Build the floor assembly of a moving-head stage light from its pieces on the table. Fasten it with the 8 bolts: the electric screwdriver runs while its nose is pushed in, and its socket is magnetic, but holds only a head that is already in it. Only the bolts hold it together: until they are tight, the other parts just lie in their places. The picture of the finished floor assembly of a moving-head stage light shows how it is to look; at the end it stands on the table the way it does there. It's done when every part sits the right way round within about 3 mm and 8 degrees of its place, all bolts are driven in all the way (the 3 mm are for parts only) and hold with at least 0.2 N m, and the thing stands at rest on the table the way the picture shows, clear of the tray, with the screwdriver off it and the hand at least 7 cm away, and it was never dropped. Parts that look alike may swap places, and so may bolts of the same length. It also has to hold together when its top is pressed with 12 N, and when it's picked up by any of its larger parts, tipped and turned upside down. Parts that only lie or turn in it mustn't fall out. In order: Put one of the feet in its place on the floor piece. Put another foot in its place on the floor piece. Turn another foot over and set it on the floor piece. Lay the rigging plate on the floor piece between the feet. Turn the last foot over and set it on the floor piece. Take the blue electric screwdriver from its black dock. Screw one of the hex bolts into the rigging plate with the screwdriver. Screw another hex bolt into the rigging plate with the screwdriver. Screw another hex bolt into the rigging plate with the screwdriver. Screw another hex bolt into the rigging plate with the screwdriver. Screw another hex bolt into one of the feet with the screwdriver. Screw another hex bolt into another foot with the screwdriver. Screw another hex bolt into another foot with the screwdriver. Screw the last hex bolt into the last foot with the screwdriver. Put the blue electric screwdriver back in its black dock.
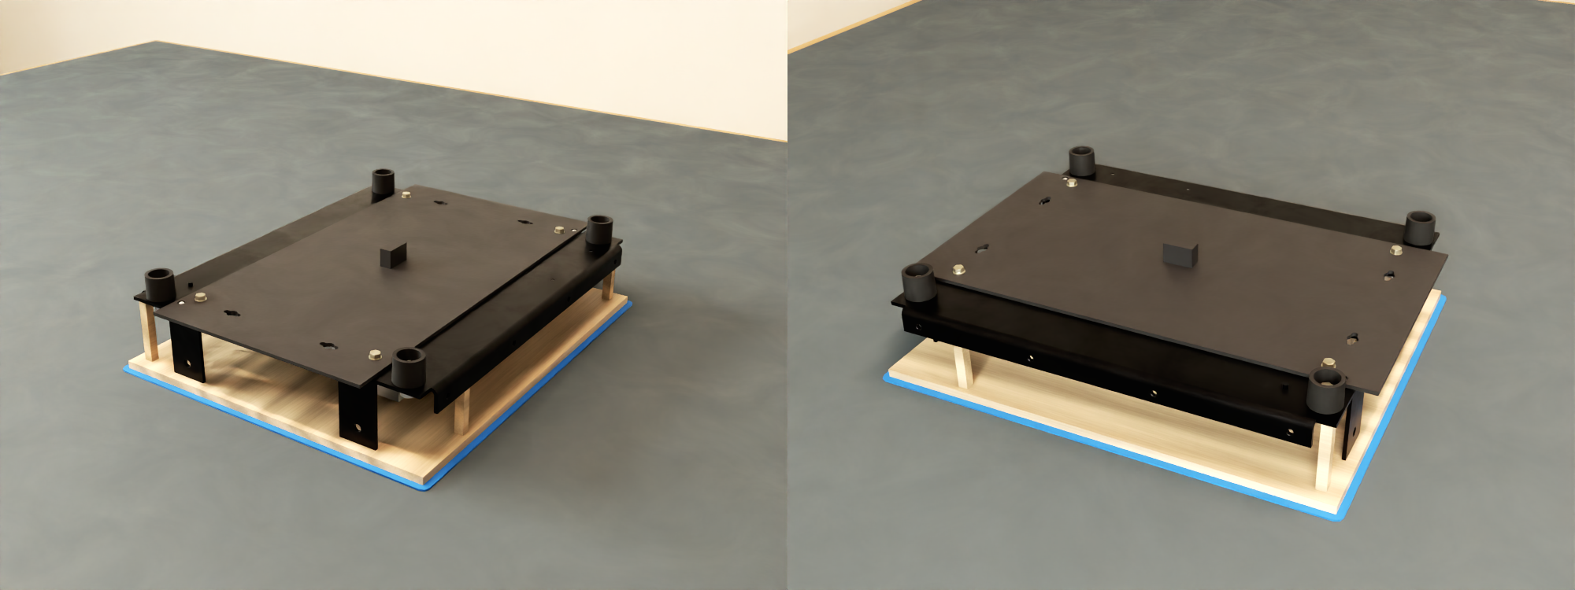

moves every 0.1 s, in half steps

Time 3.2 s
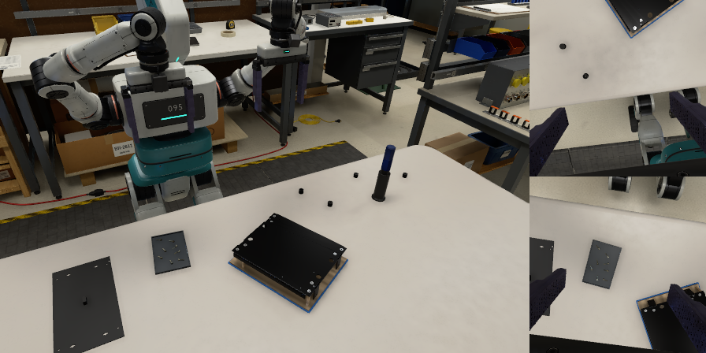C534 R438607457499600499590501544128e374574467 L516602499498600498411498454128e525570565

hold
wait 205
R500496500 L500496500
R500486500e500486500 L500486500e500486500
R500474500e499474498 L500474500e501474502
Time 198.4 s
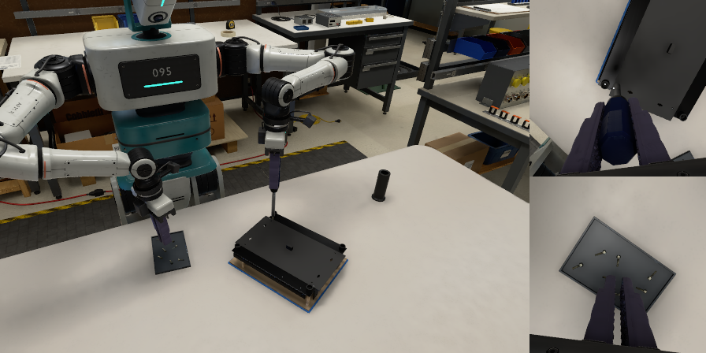C534 R435680438504600504571500430008e369590401 L511644461501600497493497400029e556576519

R517522517490490512500
R508522510
R503518503500498500500
R500514500
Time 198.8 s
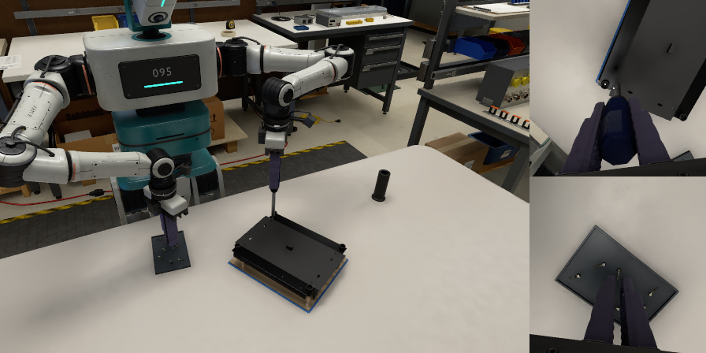C534 R437684440499600500574501433008e379592402 L511644461501600497493497400029e556576519

R500508500
R500504500
hold
hold
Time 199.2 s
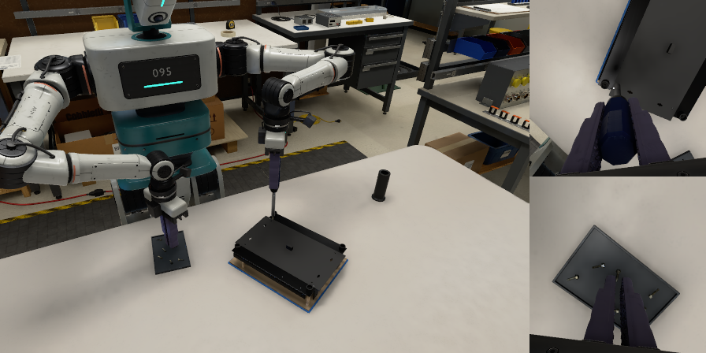C534 R437685440499600500574501433008e378593402 L511644461501600497493497400029e556576519

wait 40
R500502500 L498500501
R497506499500502500500 L498502501
R498510501500504500500 L497502499
R498514501500506500500 L496502499
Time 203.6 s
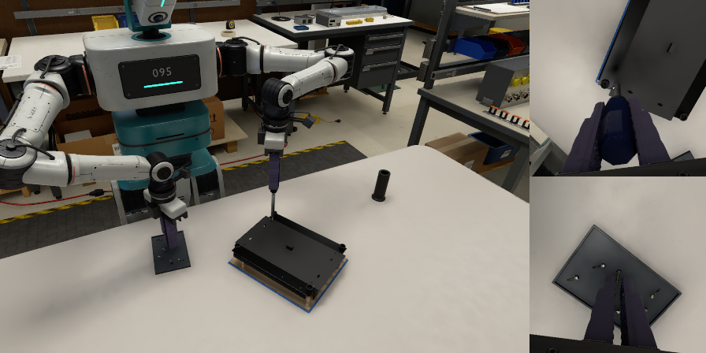C534 R437687440499600500573501432008e378594402 L511644461501600497493497400029e556576519

R498514501500506500500 L496504499
R498512501
R500510500 L500500500
R500508500 L500500500
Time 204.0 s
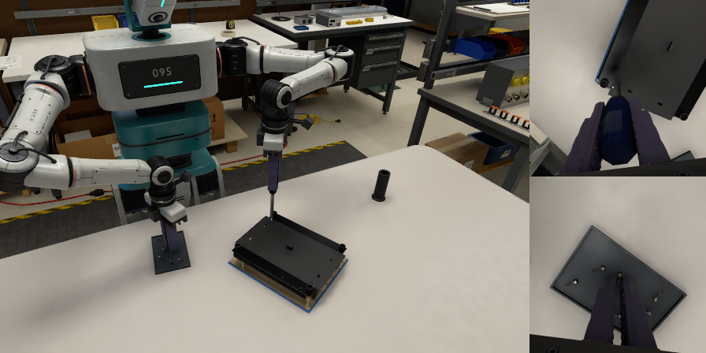C534 R437689440499600500572501430008e378596403 L510645461501600497493497400029e556576518

R499506498 L500502500
R502506499 L500502500
R502504499 L500502500
R500502500 L500504500
hold
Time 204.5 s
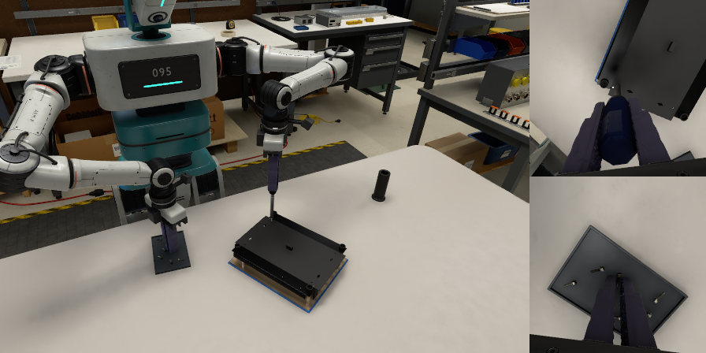C534 R437690440499600500572501430008e378596403 L510645461501600497493497400029e556577518

L500506500
L501508502
L501510502
L501512502
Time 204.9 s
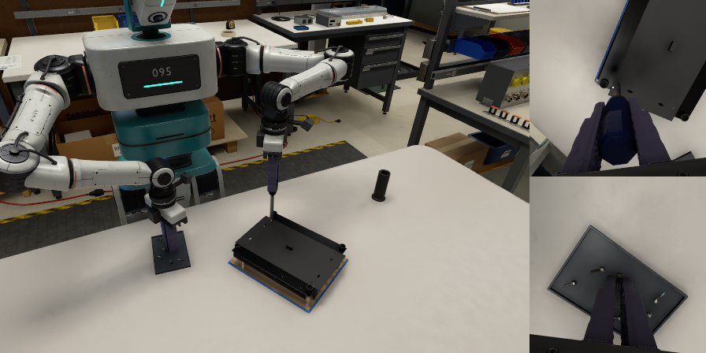C534 R437690440499600500572501430008e378596403 L510647461500600497493497400029e556577518

L500510500
hold
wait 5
R500502500500500500493
L501504502
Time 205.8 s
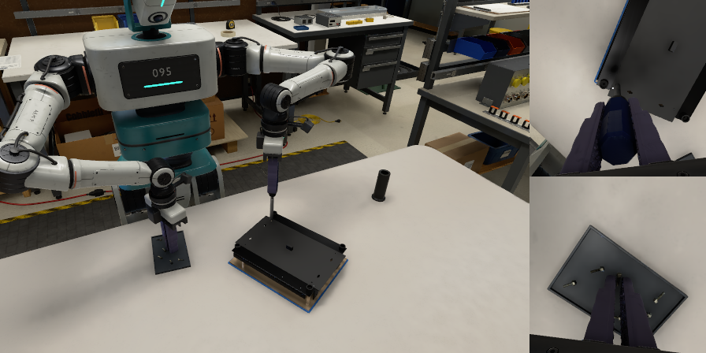C534 R437690440499600500572501430007e378596403 L510647461501600497493497400029e556577518

L503508501
L503512501
L501516502
L501516502
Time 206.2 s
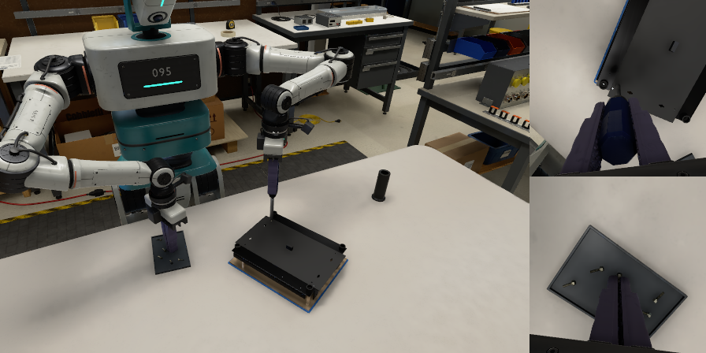C534 R437690440499600500572501430002e378596403 L510648461500600497493497400029e556578519

hold
hold
hold
R498492501
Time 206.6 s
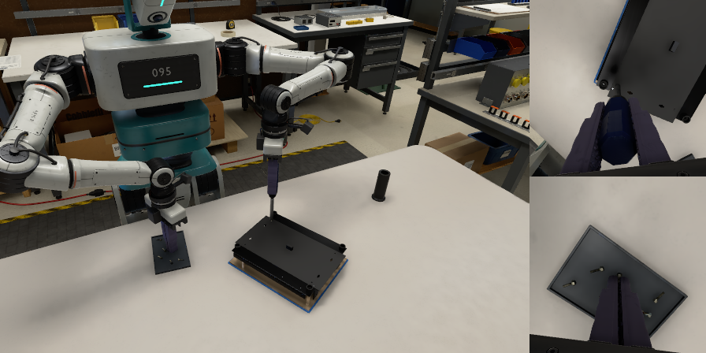C534 R437690440499600500572500430002e378596403 L510648461501600497493497400029e556578519

R498474501 L501514504
R499462492503504497500
R496464484507508491500
R492472479513514484500
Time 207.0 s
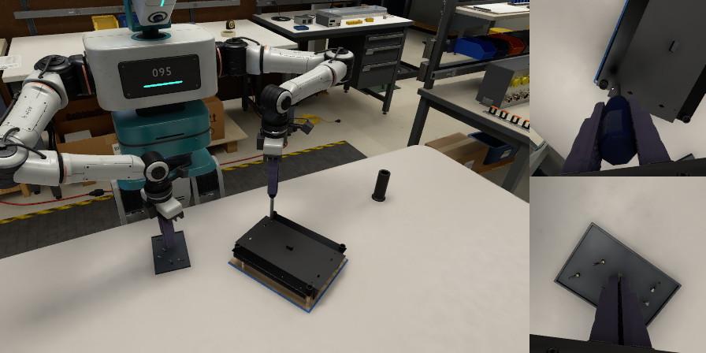C534 R436684439503600502569500428002e373593402 L510649461500600496493496400029e556578519

R491480476518518480500
R492484471520520478500 L503514503
R496482472520520478500
R500480472517520477500 L501514504
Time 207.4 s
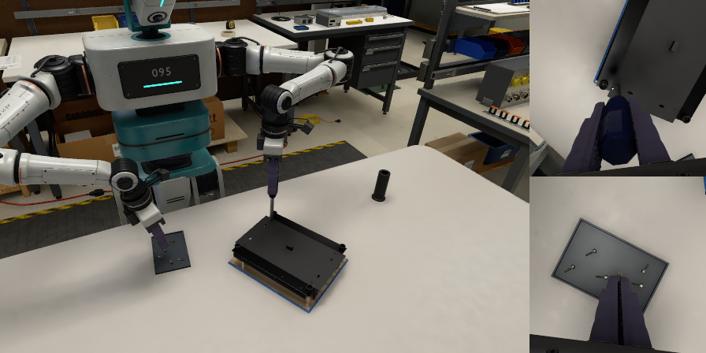C534 R434679433520597515558501419002e353591404 L510649461500600496493496400029e556578520

R504480475516520475500
R507480478516518475500 L501514502
R513480478514520474500e446496522
R518480479512520474500 L503514503
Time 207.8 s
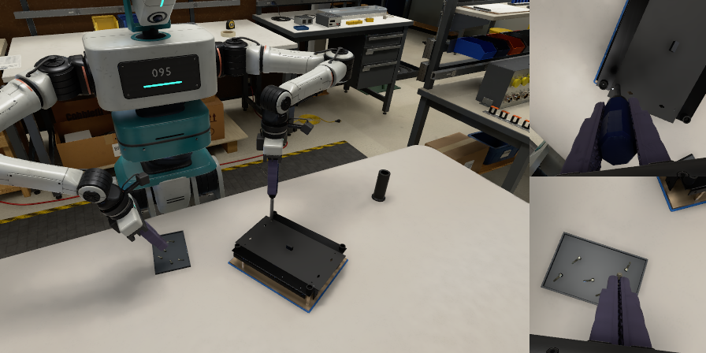C534 R436675429541589522545501411002e338591409 L510649461501600496493496400029e556579519

R520478478512520474500 L503514503
R522478479513518472500
R525478480513516472500
R529476481512512470500 L501514502
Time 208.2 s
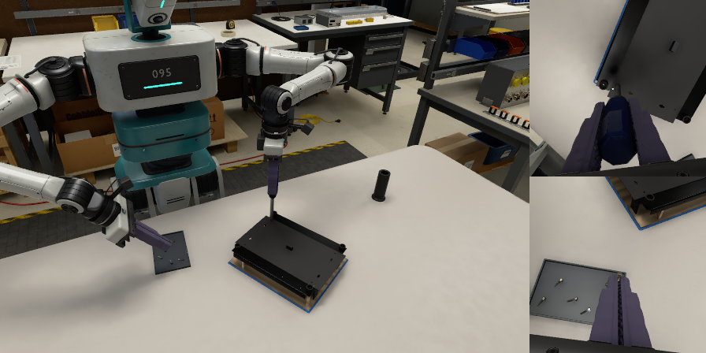C534 R441670424561576523533502406002e330593413 L510649461500600496493496400029e556579519

R534472481512508468500
R533472479511506466500
R532470478509506467500 L503516501
R530470478509504467500
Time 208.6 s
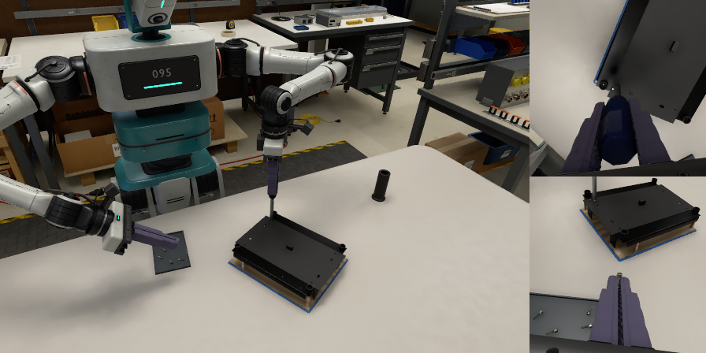C534 R448664420579556525529502404002e327598417 L510649461500600496493497400029e556579519

R529472479510502464500 L501516504
R524472478510502464500
R520470480508500465500
R518474480507500468500
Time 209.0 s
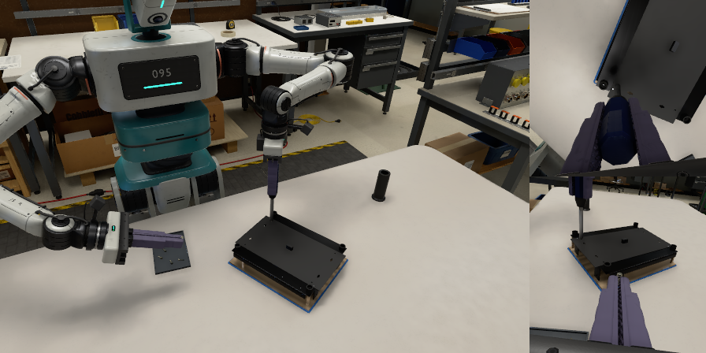C534 R453657415591532528529502404002e327610422 L510649461501600496493496400029e556579519

R515478482507502474500
R512484485506502481500
R507490491502500489500
R505494496502500493500
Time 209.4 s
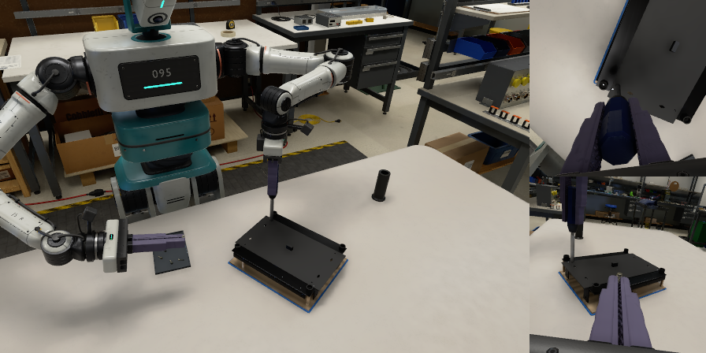C534 R456653412595516528528502404002e330617425 L510649461500600496493496400029e556579519

hold
R502500499
hold
hold
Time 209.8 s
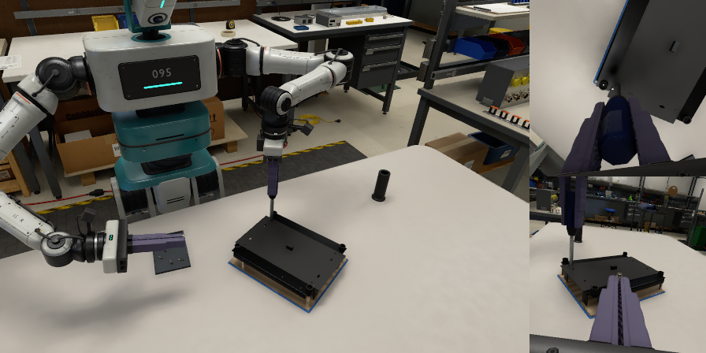C534 R456653412595515528528502404002e330618425 L510649461500600496493496400029e556579519

L501514502
hold
hold
hold
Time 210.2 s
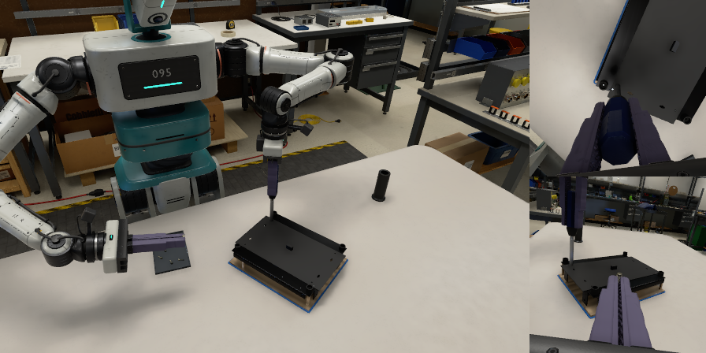C534 R456653412595515528528502404002e330618425 L510650461501600496493496400029e556579519

hold
hold
hold
hold
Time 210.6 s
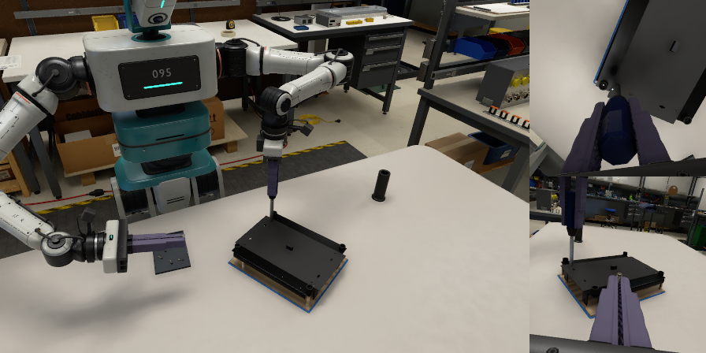C534 R456653412595515528528502404002e330618425 L510650461501600496493496400029e556579519

hold
hold
hold
L501502504
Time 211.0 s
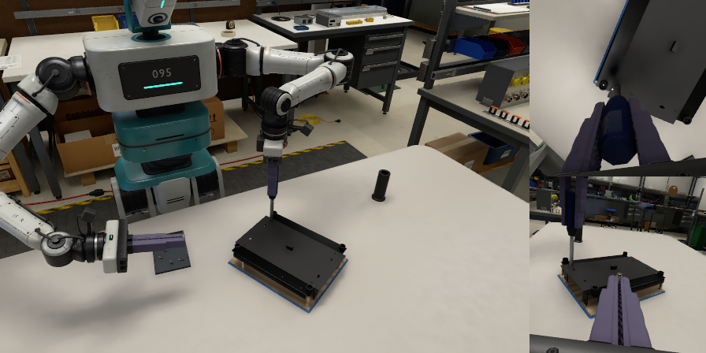C534 R456653412595515528528502404002e330618425 L510650461501600496493496400029e556579519

L501482504
L493460494
L480440482
L462436465e488466443
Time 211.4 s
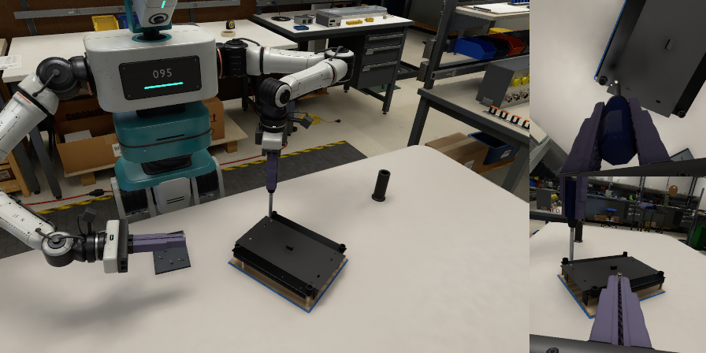C534 R456653412595515528528502404002e330618425 L509642460501600497493497400029e556576516

L446442452
L438450442
L434460437
L433466433
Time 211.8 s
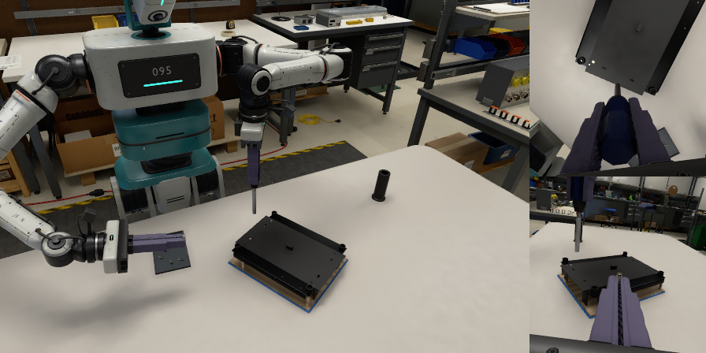C534 R456653412595515528528502404002e330617426 L496631448501600498493498400029e549570497

R500500500 L431474434e450480420
L434476437
L437474438
L437468438
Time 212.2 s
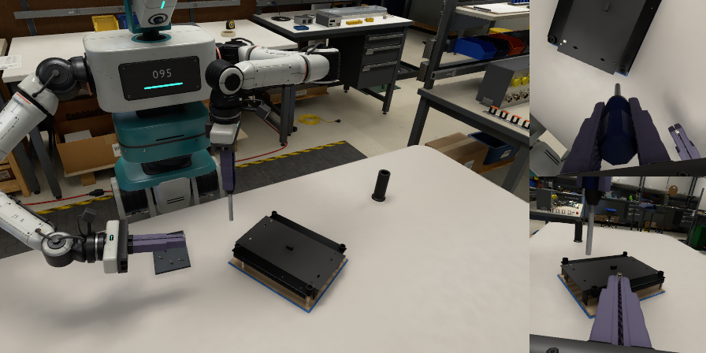C534 R456653412595515528528502404002e330618425 L481625433501600498493498400029e537566480

L435464439
L434460437
L432460437
L440466445
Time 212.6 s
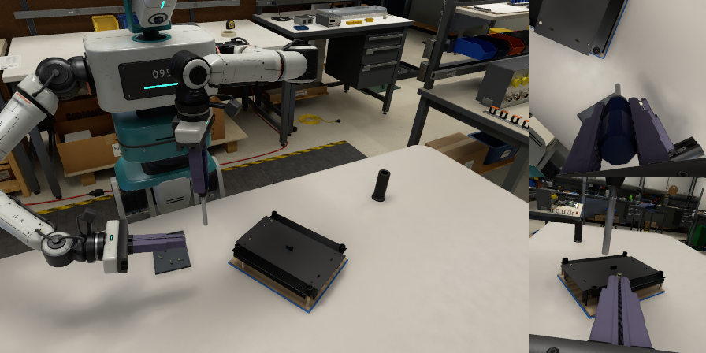C534 R456653412595515528528502404002e330618425 L466617420501600498493498400029e521561467

L454474455
L472490470
L488506483
L495512493499500503500
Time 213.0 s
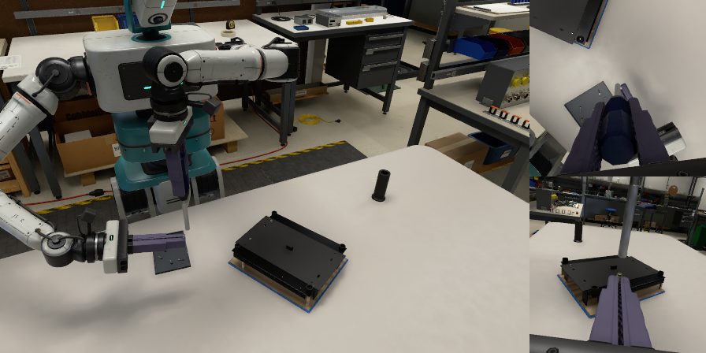C534 R456653412595515528528502404002e330618425 L459615413501600498493498400029e512560462

L499508498
L502504499
hold
L500500500
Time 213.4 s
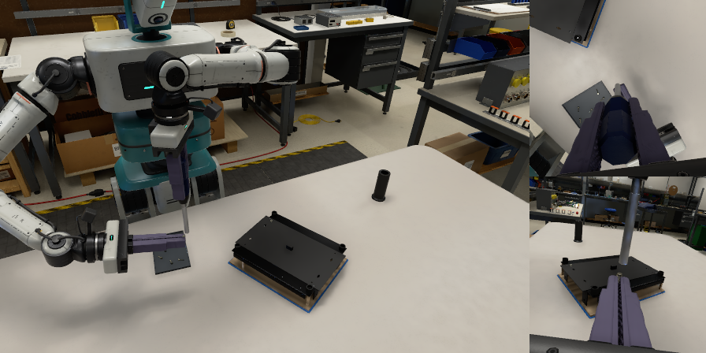C534 R456653412595515528528502404002e330618425 L459616412500600497493497400029e512561462

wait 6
L498500501
L494502500
L492506501
L492508501
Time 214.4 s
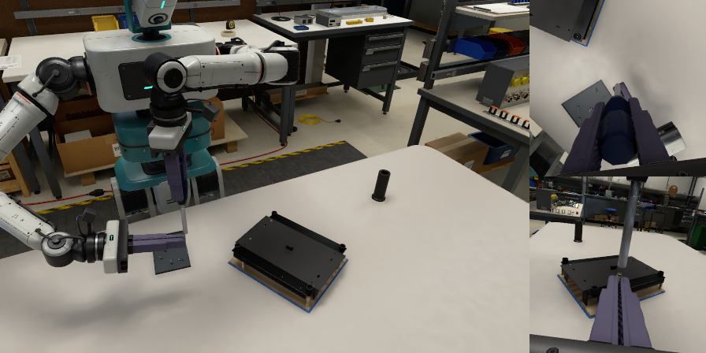C534 R456653412595515528528502404002e330618425 L458617412500600497493497400029e512561462

L494506500
L496502499
L497502499
L498502501
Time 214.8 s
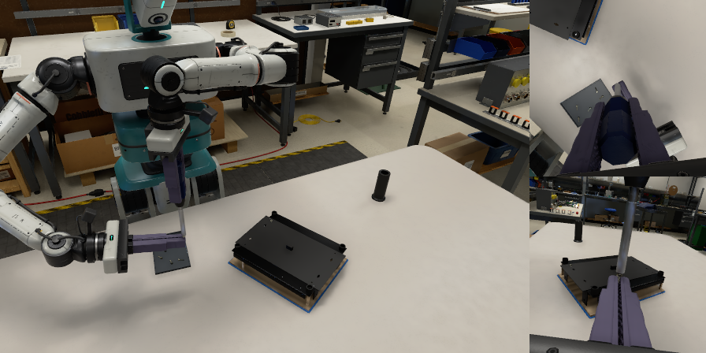C534 R456653412595515528528502404002e330618425 L457618412500600497493497400029e511562461

L500504500
L500504500
L500506500500490500500
L501506502499472498500
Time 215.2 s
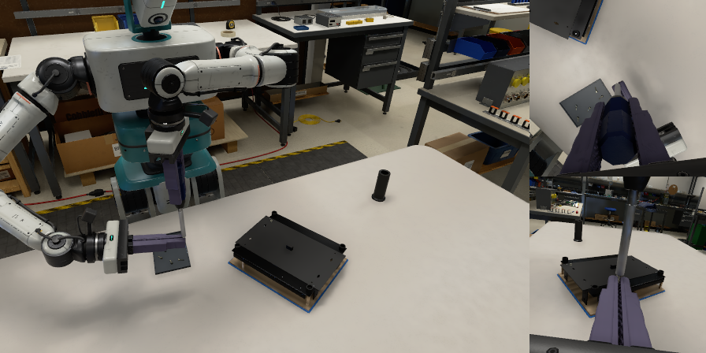C534 R456653412595515528528502404002e330618425 L457619412500600498496498400029e511562461

L501504502499444498500
L502502499500414500500e503486503
L502502499500398500500
L502500499500394500500
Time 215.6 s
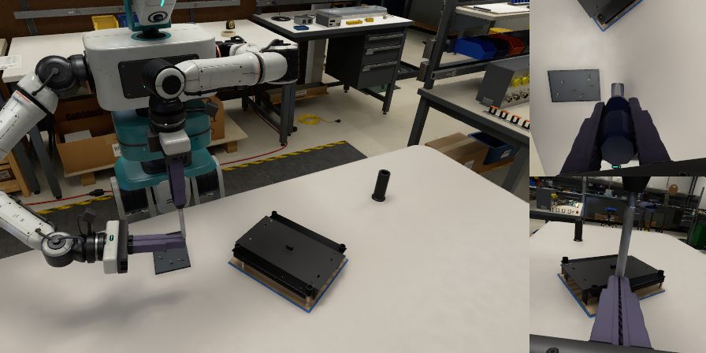C534 R456653412595515528528502404001e330617425 L456620412501600498552497415029e511560462

L500502500500392500500
L500500500500392500500
L501500502499392498500
L501500502499392498500
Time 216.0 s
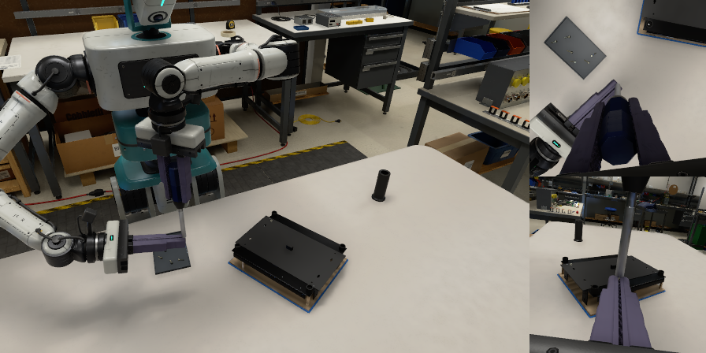C534 R456653412595515528528502404001e330617425 L455620411502600499598498480029e511557462

L501502502500400500500
L500502500500414500500
L500502500502466499500
L500500500500534500500
